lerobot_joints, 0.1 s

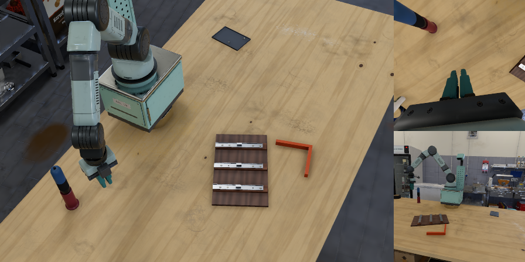R joints 72 32 7 108 -5 43 -39, 180 -450 228, -1 2 -100, 39 92 2, 10. Camera 917 -1001 1465, -37 53 -77, 86 51 -6
{"j1.pos": 71.9, "j2.pos": 31.6, "j3.pos": 6.7, "j4.pos": 107.8, "j5.pos": -5.5, "j6.pos": 42.6, "j7.pos": -39.4, "grip.pos": 11}

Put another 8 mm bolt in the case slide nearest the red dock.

{"j1.pos": 66.4, "j2.pos": 32.7, "j3.pos": 8.8, "j4.pos": 107.7, "j5.pos": -7.2, "j6.pos": 42.2, "j7.pos": -39.3, "grip.pos": 11}
